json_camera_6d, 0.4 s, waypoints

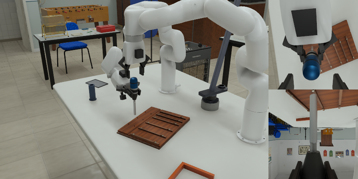R -4 10 1248, 54 54 -65, 83 -23 51, 37. L 2 -80 1202, 2 91 40, 88 -21 43, 66. Camera 688, -3 -92 -39
{"right": {"position": [-0.004, 0.010, 1.248], "rotation": [-0.119, 0.811, 0.573, 0.830, -0.235, 0.505], "gripper": 0.037}, "left": {"position": [0.002, -0.080, 1.202], "rotation": [-0.482, -0.344, 0.806, 0.876, -0.215, 0.432], "gripper": 0.066}}

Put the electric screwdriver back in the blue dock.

{"right": {"position": [-0.006, 0.008, 1.250], "rotation": [-0.120, 0.811, 0.573, 0.831, -0.234, 0.505], "gripper": 0.000}, "left": {"position": [0.057, -0.056, 1.145], "rotation": [-0.483, -0.343, 0.806, 0.875, -0.218, 0.432], "gripper": 0.066}}
